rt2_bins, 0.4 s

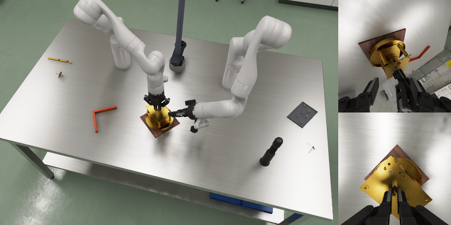R 398 -7 116, 0 1 -100, -6 100 1, 9. L 432 99 148, -18 -75 -64, 67 -57 47, 60. Camera 1139 258 1235, -54 -15 -83, -25 97 -1

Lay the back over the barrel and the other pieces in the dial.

0 128 128 126 128 128 128 255 128 128 128 128 128 128 78
